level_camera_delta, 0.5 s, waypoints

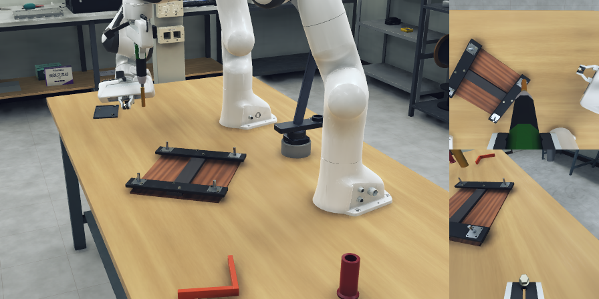R -354 655 1964, 5 58 -82, -99 10 1, 3. L -269 428 1799, -2 100 -1, -38 0 93, 30. Camera 789, 0 39 92, 100 1 0

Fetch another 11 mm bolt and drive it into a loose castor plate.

R555484395457471500498 L500500500500500500471
